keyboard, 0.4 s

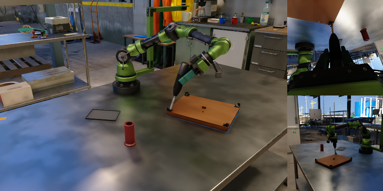R 166 349 962, -74 68 3, -4 -1 -100, 40. Camera 534, -1 40 91, 100 2 0

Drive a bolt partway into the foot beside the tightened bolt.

> a28 r4 l10 x9
